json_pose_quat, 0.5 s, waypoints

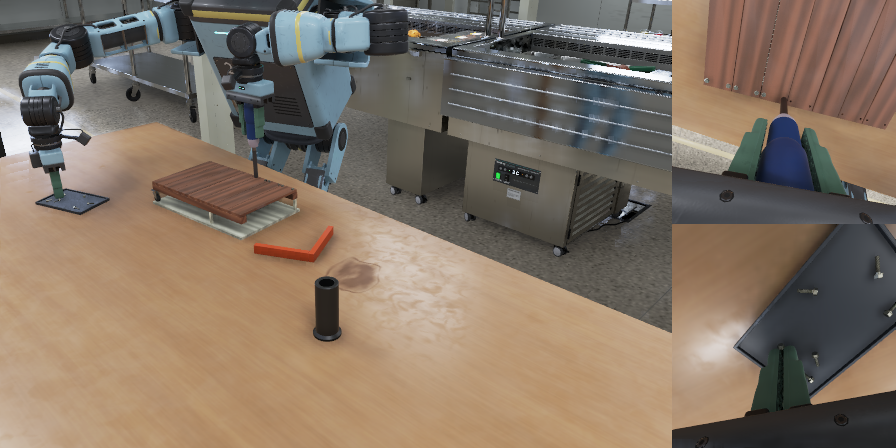R 605 -286 15, 0 0 -100, 58 81 0, 2. L 407 169 177, 0 1 -100, -22 -98 -1, 34. Base. Camera 1590 935 619, -81 -38 -44, -42 91 0
{"right": {"position": [0.605, -0.286, 0.015], "rotation": [0.000, 0.304, 0.953, 0.000], "gripper": 0.002}, "left": {"position": [0.407, 0.169, 0.177], "rotation": [0.004, -0.994, 0.109, -0.001], "gripper": 0.034}, "base": [0.000, 0.000, 0.000]}

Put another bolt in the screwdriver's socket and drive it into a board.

{"right": {"position": [0.606, -0.286, 0.016], "gripper": 0.003}, "left": {"position": [0.407, 0.169, 0.171], "rotation": [0.002, -0.994, 0.109, -0.001], "gripper": 0.020}}
